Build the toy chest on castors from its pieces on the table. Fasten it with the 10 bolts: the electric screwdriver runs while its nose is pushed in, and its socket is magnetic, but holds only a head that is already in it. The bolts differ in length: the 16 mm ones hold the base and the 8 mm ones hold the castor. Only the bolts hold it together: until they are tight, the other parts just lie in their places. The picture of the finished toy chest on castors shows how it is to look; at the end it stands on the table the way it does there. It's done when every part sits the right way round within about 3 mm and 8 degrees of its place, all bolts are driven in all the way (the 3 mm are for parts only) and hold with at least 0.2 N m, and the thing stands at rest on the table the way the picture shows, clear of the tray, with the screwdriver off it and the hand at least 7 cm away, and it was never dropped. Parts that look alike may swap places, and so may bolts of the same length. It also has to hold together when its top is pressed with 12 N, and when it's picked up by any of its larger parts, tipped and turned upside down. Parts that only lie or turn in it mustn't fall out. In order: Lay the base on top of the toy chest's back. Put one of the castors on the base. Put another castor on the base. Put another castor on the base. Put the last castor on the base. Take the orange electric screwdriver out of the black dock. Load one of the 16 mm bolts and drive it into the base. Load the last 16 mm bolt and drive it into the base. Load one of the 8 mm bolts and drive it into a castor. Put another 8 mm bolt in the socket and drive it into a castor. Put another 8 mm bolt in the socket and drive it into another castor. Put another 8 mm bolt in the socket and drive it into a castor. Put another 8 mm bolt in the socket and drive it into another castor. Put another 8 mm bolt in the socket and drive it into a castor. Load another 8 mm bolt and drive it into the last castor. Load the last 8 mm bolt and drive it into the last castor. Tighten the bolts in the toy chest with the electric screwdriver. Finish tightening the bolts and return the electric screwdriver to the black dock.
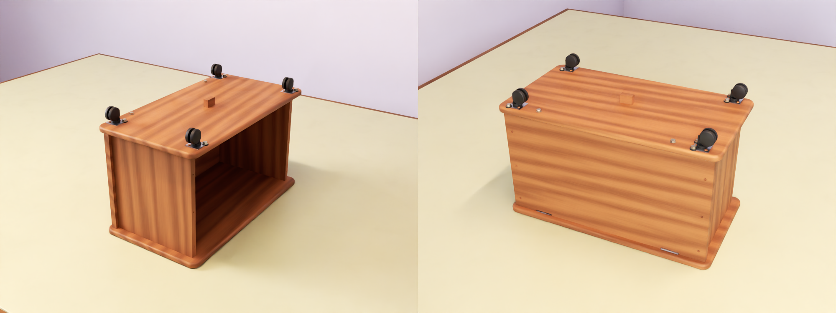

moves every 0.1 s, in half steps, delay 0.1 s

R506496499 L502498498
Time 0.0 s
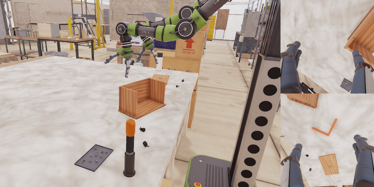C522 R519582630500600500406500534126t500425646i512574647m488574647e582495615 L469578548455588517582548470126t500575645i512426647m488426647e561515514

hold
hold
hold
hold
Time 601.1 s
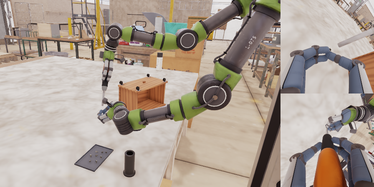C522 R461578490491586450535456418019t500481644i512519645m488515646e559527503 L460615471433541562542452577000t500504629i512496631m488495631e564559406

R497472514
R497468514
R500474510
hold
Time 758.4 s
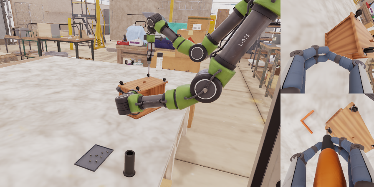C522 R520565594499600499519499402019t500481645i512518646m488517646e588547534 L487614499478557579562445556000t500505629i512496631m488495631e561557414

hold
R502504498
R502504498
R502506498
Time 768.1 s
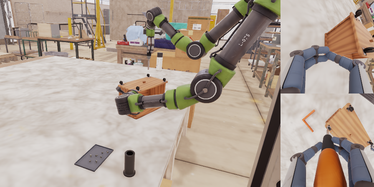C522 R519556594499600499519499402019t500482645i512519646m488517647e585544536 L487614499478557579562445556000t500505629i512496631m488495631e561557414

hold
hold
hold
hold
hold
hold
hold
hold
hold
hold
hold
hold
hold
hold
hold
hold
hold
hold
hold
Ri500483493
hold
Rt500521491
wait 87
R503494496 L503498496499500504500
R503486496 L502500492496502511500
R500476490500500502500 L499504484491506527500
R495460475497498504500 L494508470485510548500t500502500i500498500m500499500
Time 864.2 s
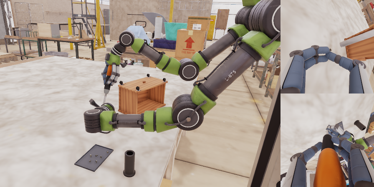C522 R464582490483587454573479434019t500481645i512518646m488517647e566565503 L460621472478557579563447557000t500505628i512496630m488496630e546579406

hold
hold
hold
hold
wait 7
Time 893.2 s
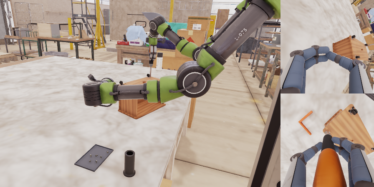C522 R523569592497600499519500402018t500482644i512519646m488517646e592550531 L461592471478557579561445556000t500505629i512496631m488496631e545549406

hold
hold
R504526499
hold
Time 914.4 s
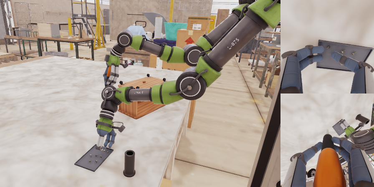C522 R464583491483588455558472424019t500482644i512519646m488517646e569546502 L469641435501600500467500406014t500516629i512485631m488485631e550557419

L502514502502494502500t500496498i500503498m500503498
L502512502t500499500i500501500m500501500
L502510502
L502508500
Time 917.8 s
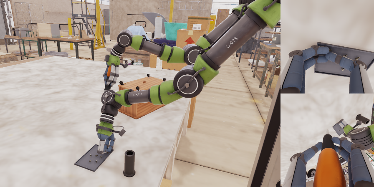C522 R464583491483588455558472424019t500482644i512519646m488517646e569546502 L469645435500600501470501405000t500505627i512495629m488496629e548555420

hold
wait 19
L504498501
hold
hold
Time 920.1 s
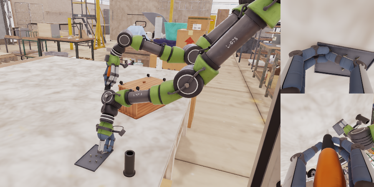C522 R464583491483588455558472424019t500482644i512519646m488517646e569546502 L469645435500600501470501405000t500505627i512495629m488496629e548555420

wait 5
Rm500483493
L502496500
L502488500i500502500m500501500
L502480500t500499500
L502476500
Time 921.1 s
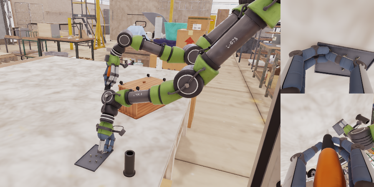C522 R464583491483588455558472424019t500482644i512519646m488517646e569546502 L469645435500600501470501405000t500505627i512496629m488496629e548555420

L502474498
L502472498
L502472498
hold
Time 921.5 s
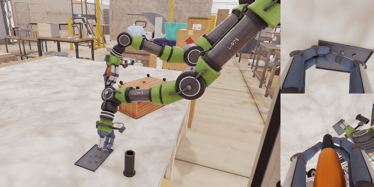C522 R464583491483588455558472424019t500482644i512519646m488517646e569546502 L469641435500600501470501405000t500505628i512496630m488496629e550557419

hold
hold
Ri500484495 L502496500
hold
Lm500501500
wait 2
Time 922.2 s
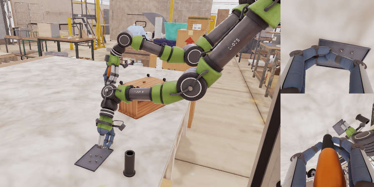C522 R464583491483588455558472424019t500482644i512519646m488517646e569546502 L469639435500600501470501405000t500505628i512496630m488496630e551557418

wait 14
Ri500483494
hold
hold
L502492500
L502484500500498500500
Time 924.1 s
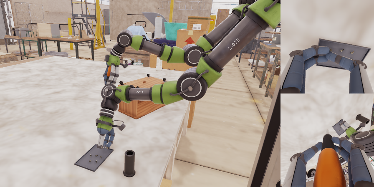C522 R464583491483588455558472424019t500482644i512519646m488517646e569546502 L469639435500600501470501405000t500505628i512496630m488496630e551557418

L496478511500476502500
L487474524499452504500
L483470533515434509500
L487466534536432515500
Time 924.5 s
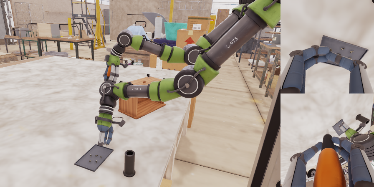C522 R464583490483588455558473424019t500482644i512519646m488517646e569546502 L467636437498600501486501401000t500505628i512496630m488496630e548555420

L497468526559444522500
L505468517576458529500
L510468512585468533500
L510468512587470533500
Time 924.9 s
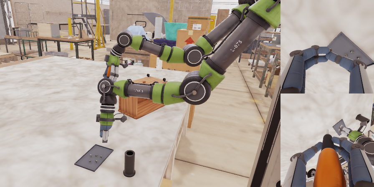C522 R464583491483588455558472424019t500482644i512519646m488517646e570546502 L466631442481593531515534407000t500505628i512496630m488496630e553559415

L507470518587462525500
L501474525583454512500
L496478530582448496500
L494482533578444485500
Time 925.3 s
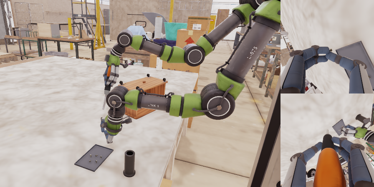C522 R464583490483588455558472424019t500482644i512519646m488517646e569546502 L466625446460565564527576441000t500505628i512496630m488496630e568567405

L494484533576444474500
L493486535576444468500
L493488535573446461500
L495490538572448455500
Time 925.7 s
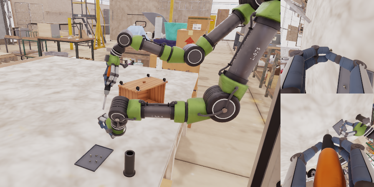C522 R464583490483588455558472424019t500482644i512519646m488517646e569546502 L464622452445542572552585491000t500505628i512496630m488496630e570568402

L495490538571450451500
L495494536569454448500
L495494534564458441500
L494494531560464434500
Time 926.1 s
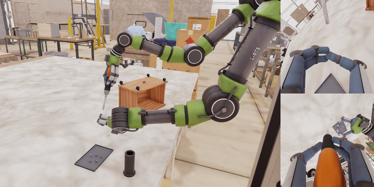C522 R464583490483588455558472424019t500482644i512519646m488517646e569546502 L463621459434531569570559540000t500505628i512496630m488496630e570568402

L503498494490506510500
hold
hold
hold
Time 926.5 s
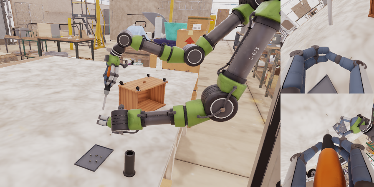C522 R464583490483588455558472424019t500482644i512519646m488517646e569546502 L463621459434531568571557542000t500505628i512496630m488496630e569568402

L502496500497502504500
hold
hold
hold
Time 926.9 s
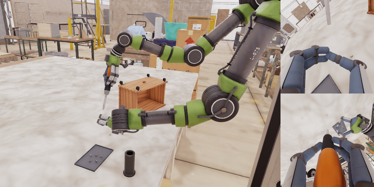C522 R464583490483588455558472424019t500482644i512519646m488517646e569546502 L463621459434531569570559540000t500505628i512496630m488496630e569568402

hold
L504498501
hold
hold
hold
hold
hold
hold
hold
hold
hold
hold
hold
hold
hold
hold
hold
hold
hold
hold
hold
hold
hold
hold
hold
hold
hold
hold
hold
Ri500483493
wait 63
Rm500484494
hold
hold
hold
hold
hold
hold
hold
hold
hold
hold
hold
hold
hold
hold
hold
hold
hold
hold
hold
hold
hold
hold
hold
hold
hold
hold
hold
hold
hold
hold
hold
hold
hold
hold
hold
hold
hold
hold
hold
hold
hold
hold
hold
hold
hold
hold
hold
hold
hold
hold
hold
hold
hold
hold
Ri500482493
hold
hold
hold
hold
hold
hold
hold
hold
hold
hold
hold
hold
hold
hold
hold
hold
hold
hold
hold
hold
hold
hold
hold
hold
hold
hold
hold
hold
hold
hold
hold
hold
hold
hold
hold
hold
hold
hold
hold
hold
hold
hold
hold
hold
hold
hold
hold
hold
hold
hold
hold
R504496503 L502498500500502500500t500499500i500501500
R508496512500502500500 L504498501495508503500
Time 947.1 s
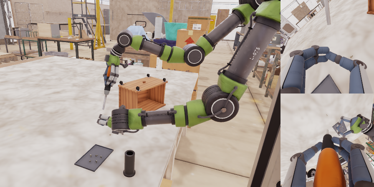C522 R464583490483588455558472424019t500482644i512519646m488517646e569546502 L463621459434531569570559540000t500505628i512496630m488496630e569568402

R513496527498504498500 L504500501490518508500
R522496555499508496500 L504504503480536519500t500501500i500499500m500499500
R527496583497512495500 L503508507470552527500t500504501i500496500m500496501
R536496607497516493500 L504510511463568534500t500506501i500493500m500494500
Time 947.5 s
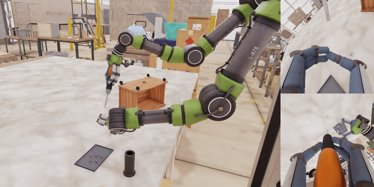C522 R466583496483588455556471422019t500482644i512519646m488517646e570547504 L463622459442532575570566526000t500506628i512495630m488495630e567567402

R540494618498516491500 L506510513458576537500m500495500
R543492614498516491500 L505510515458580537500t500505501i500495501m500495501
R537494601497514493500 L505510515456580538500t500505500i500495500m500495500
R530496575497512495500 L505510515456580538500m500496500
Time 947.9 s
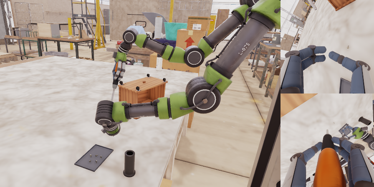C522 R473583515482588455547467418019t500482644i512519646m488517646e573549511 L464624461470540586555582481006t500513630i512489630m488489630e555562404

R521496549499508496500 L505510515456580538500t500503500i500496500m500496500
R512496525 L505510515456578538500
L507510516456580538500t500503500i500497500m500497500
L509510516456580540500i500498500
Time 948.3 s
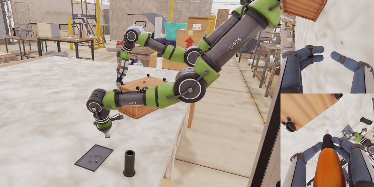C522 R476583523482588455542466416019t500482644i512519646m488517646e575550515 L465627464498558581516580443014t500516629i512484630m488485631e545556409

L509510516456580540500t500503500i500497500m500497500
L509510518456578540500
L509508518457578541500t500502500i500498500m500498500
L509508518458578539500
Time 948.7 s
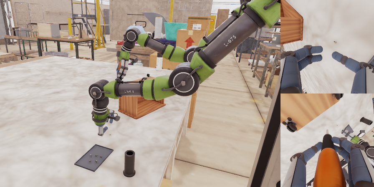C522 R476583523482588455542466416019t500482644i512519646m488517646e575550515 L467630466516579560467561428020t500519629i512482631m488482631e543553417

L509510518458580539500i500499500m500499500
L511510518456580540500
L511512516457580541500t500501500i500499500m500499500
L513512517457578541500
